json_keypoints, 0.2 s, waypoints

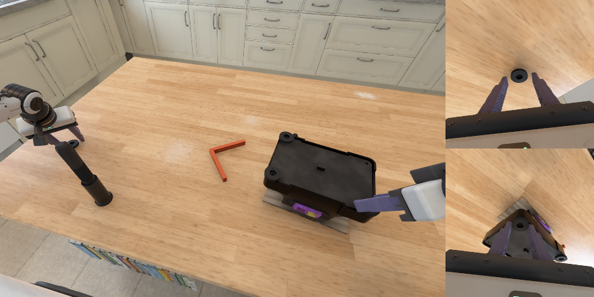R 444 -225 144, 36 20 -91, -50 87 0, 39. L 520 672 24, 30 30 -91, -70 71 0, 58. Base. Head 15 47. Camera 147 21 552, 66 18 -73, 26 -97 0
{"right": {"points": [400.3, -249.8, 252.8, 458.6, -250.9, 143.8, 429.1, -199.6, 143.5]}, "left": {"points": [483.9, 636.2, 132.7, 492.2, 699.5, 23.8, 547.0, 644.1, 23.7]}, "base": [0.0, 0.0, 0.000], "head": [0.261, 0.821]}

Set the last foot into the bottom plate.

{"right": {"points": [400.3, -249.7, 252.8, 456.2, -246.6, 143.8, 431.6, -203.8, 143.6]}, "left": {"points": [483.9, 636.2, 132.7, 506.3, 685.3, 23.9, 532.9, 658.3, 23.8]}, "base": [0.0, -0.1, 0.000]}
